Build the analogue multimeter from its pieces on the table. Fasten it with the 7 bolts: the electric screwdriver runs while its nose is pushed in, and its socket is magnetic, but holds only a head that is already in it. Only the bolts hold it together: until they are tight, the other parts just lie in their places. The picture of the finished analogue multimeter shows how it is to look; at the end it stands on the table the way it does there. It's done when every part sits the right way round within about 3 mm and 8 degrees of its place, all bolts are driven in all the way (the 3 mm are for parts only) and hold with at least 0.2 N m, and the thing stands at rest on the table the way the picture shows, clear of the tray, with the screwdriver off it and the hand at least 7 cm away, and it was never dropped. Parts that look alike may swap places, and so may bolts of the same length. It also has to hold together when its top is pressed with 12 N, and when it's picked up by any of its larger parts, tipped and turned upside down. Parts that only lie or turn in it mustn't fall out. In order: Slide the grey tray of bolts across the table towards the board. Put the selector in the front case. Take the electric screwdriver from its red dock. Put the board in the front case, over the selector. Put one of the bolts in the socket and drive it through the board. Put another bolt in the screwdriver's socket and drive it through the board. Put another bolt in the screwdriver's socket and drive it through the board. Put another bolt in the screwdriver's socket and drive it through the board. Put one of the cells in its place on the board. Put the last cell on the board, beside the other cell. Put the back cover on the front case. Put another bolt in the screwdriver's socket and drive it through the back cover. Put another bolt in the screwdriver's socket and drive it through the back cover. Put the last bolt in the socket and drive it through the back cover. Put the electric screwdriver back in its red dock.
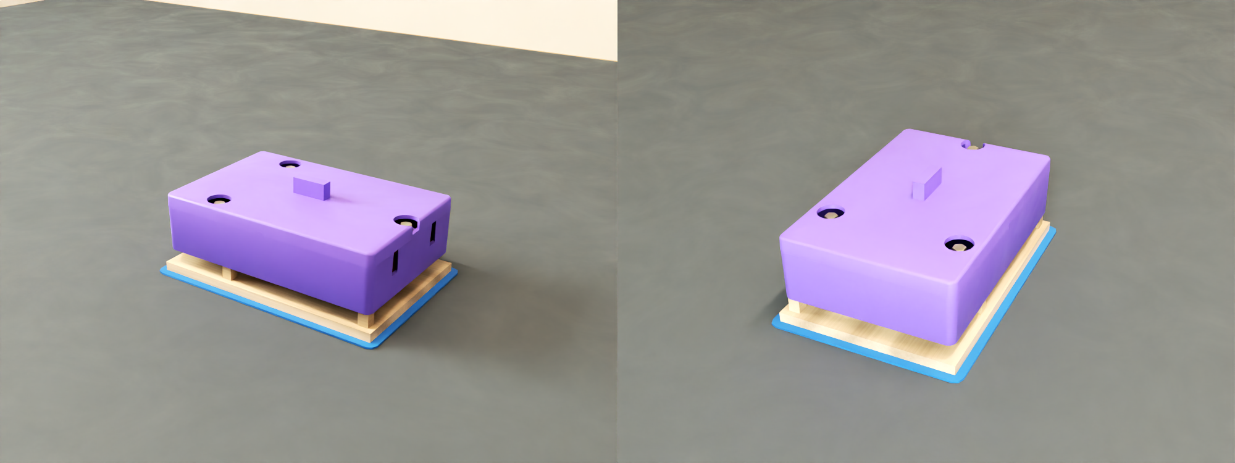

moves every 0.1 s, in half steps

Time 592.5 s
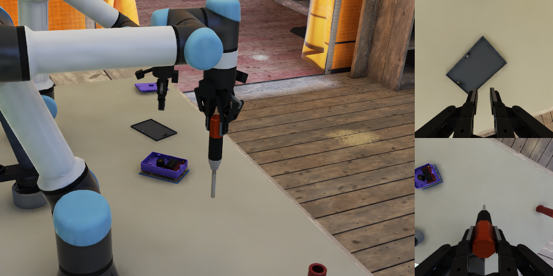C527 R511642547500600500576500434033 L468695696496600500501500600022

L518498396496514498500
L520496397499514497500
L521494400499514497500
L522492396499514497500
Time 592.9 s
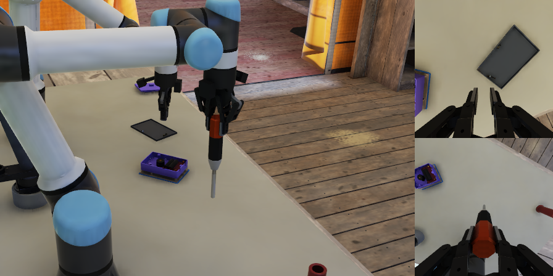C527 R511642547500600500576500434033 L472694674497600500512501599022

L520494397498512499500
L518494396498514499500
L519494399497514497500
L522492396497514497500
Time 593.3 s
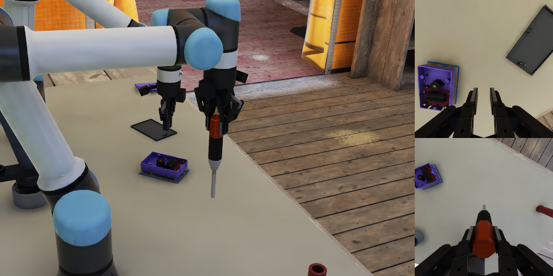C527 R511642547500600500576500434033 L476693651498600500522500597022

L522494396498514499500
L522496396499514497500
L521504400499512497500
L518514412498510499500
